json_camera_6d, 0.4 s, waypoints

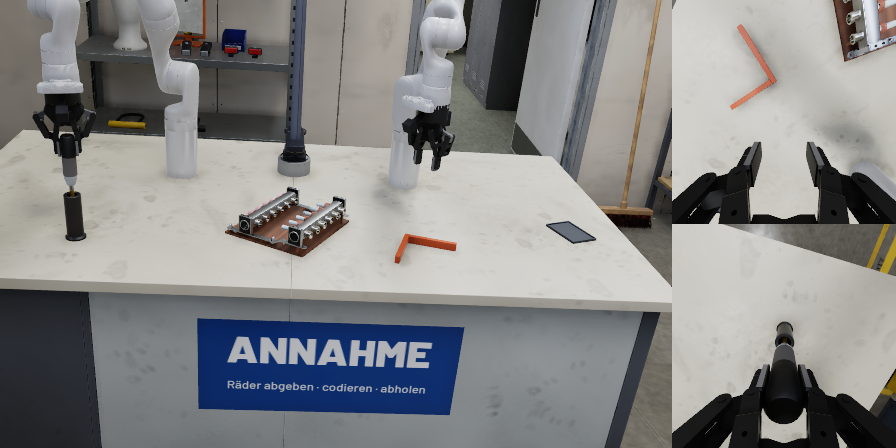R -606 -178 1641, -7 90 43, -96 7 -29, 31. L 228 -163 1819, -7 90 42, -68 -35 65, 50. Camera 1566, 7 -90 -42
{"right": {"position": [-0.606, -0.178, 1.641], "rotation": [0.287, 0.431, -0.855, -0.956, 0.068, -0.287], "gripper": 0.031}, "left": {"position": [0.228, -0.163, 1.819], "rotation": [-0.734, 0.241, -0.635, -0.676, -0.354, 0.647], "gripper": 0.050}}

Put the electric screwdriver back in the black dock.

{"right": {"position": [-0.609, -0.154, 1.654], "rotation": [0.286, 0.430, -0.856, -0.956, 0.067, -0.286], "gripper": 0.001}, "left": {"position": [0.228, -0.163, 1.818], "rotation": [-0.734, 0.241, -0.635, -0.676, -0.353, 0.647], "gripper": 0.050}}
